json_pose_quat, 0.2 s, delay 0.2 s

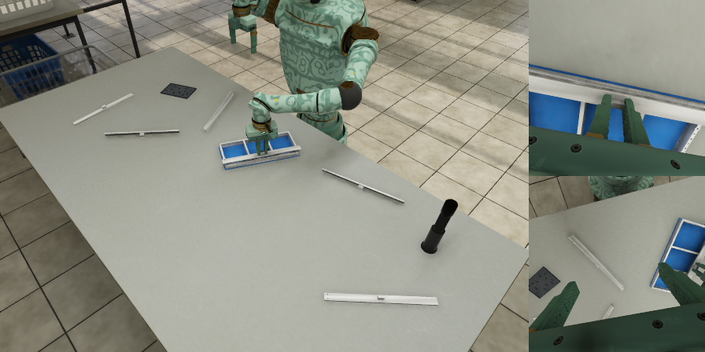R 396 -112 323, 0 0 -100, 0 100 0, 110. L 562 170 49, -1 0 -100, 88 -47 0, 17. Base. Camera 1288 967 965, -49 -53 -70, -73 68 -1
{"right": {"position": [0.396, -0.112, 0.323], "rotation": [0.000, -0.002, 1.000, 0.000], "gripper": 0.110}, "left": {"position": [0.562, 0.170, 0.049], "rotation": [0.000, 0.859, 0.513, -0.004], "gripper": 0.017}, "base": [0.000, 0.000, 0.000]}

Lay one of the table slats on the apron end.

{"right": {"position": [0.395, -0.112, 0.323]}, "left": {"position": [0.561, 0.171, 0.043], "rotation": [0.000, 0.857, 0.516, -0.004], "gripper": 0.000}}
